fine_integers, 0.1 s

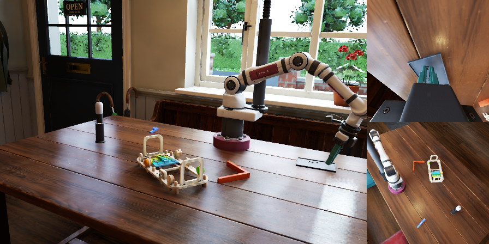R 42 429 28, -12 -32 -94, 94 -34 0, 6. Camera 1375 488 471, -85 -46 -24, -49 87 3
4219,42857,2796,23893,16679,-4198,600

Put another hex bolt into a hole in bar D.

4189,42801,2795,25372,14747,-4457,336
